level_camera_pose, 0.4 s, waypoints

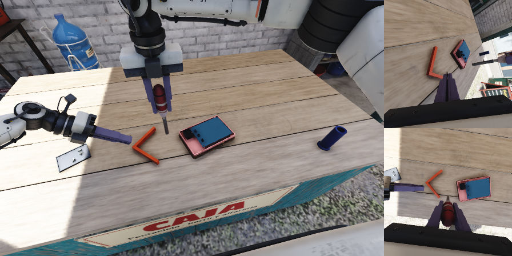R -87 318 354, 1 100 0, 98 -1 20, 30. L -231 466 344, 77 62 15, 64 -76 -12, 3. Base. Camera 564, 0 76 65, 100 0 0
R478579338501600500598499520030 L442617336577562515564424488003 B500500500

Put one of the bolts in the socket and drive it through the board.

R478579338501600500598499520001 L453617337585550517550433445000
